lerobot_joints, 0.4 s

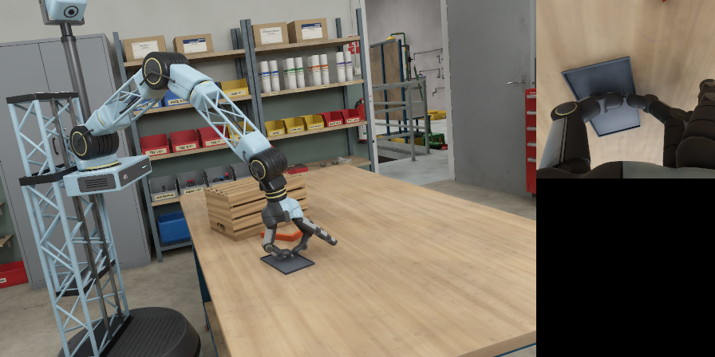R joints 30 61 -2 75 12 40 -59, 784 -413 771, 12 4 -99, 94 31 13, 4, tips 0 -16 158, 30 120 161, 0 12 160, -30 120 161. Torso joints 506. Base. Camera 860 -1593 1250, -10 97 -20, 99 7 -13
{"j1.pos": 30.3, "j2.pos": 61.4, "j3.pos": -2.4, "j4.pos": 74.5, "j5.pos": 12.4, "j6.pos": 39.9, "j7.pos": -59.0, "grip.pos": 3, "thumb_x.pos": 0.0, "thumb_y.pos": -15.7, "thumb_z.pos": 157.5, "index_x.pos": 30.3, "index_y.pos": 119.8, "index_z.pos": 161.0, "middle_x.pos": 0.0, "middle_y.pos": 11.6, "middle_z.pos": 159.6, "ring_x.pos": -30.3, "ring_y.pos": 120.0, "ring_z.pos": 161.2, "t1.pos": 505.8, "forward.pos": 0.0, "left.pos": 0.0, "turn_left.pos": 0.0}

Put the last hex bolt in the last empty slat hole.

{"j1.pos": 31.2, "j2.pos": 61.8, "j3.pos": -1.1, "j4.pos": 74.1, "j5.pos": 11.4, "j6.pos": 40.2, "j7.pos": -62.4, "grip.pos": 3, "thumb_x.pos": 0.0, "thumb_y.pos": -15.4, "thumb_z.pos": 157.6, "index_x.pos": 30.3, "index_y.pos": 124.4, "index_z.pos": 156.9, "middle_x.pos": 0.0, "middle_y.pos": 13.1, "middle_z.pos": 159.8, "ring_x.pos": -30.3, "ring_y.pos": 124.4, "ring_z.pos": 157.1, "t1.pos": 505.8, "forward.pos": 0.0, "left.pos": 0.0, "turn_left.pos": 0.0}
